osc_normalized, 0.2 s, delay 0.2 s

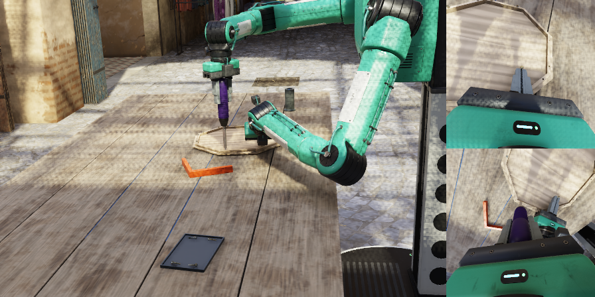R 564 57 189, 0 1 -100, -71 -70 -1, 33. L 454 -26 20, 12 -76 -64, -99 -15 0, 2. Base. Camera 268 1773 589, 17 -94 -31, -99 -16 -5

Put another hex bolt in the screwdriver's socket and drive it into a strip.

[0.005, 0.004, 0.013, 0.000, 0.000, 0.000, 0.57, 0.000, 0.000, 0.000, 0.000, 0.000, 0.000, 1.00, 0.000, 0.000, 0.000]
